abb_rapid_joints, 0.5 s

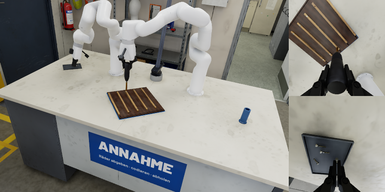R joints 17 41 -90 155 86 50 75, 145 -676 41, 24 -18 -96, 61 79 0, 2. L joints 47 10 14 106 -3 64 62, 323 -116 220, 1 1 -100, 0 -100 -1, 35. Camera 1533 415 805, -81 -26 -52, -35 93 7
T_ROB_R: MoveAbsJ [16.7,41.3,-90.4,154.5,86.4,49.8,75.0], vmax, fine, tool0;
T_ROB_R: g_MoveTo 1.9;
T_ROB_L: MoveAbsJ [46.6,10.1,14.0,106.4,-3.3,64.2,62.0], vmax, fine, tool0;
T_ROB_L: g_MoveTo 34.6;

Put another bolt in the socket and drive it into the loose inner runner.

T_ROB_R: MoveAbsJ [32.1,43.0,-105.0,156.4,71.6,57.2,64.6], vmax, fine, tool0;
T_ROB_R: g_MoveTo 0.0;
T_ROB_L: MoveAbsJ [46.6,10.0,14.1,107.6,-3.4,63.2,62.1], vmax, fine, tool0;
T_ROB_L: g_MoveTo 0.0;
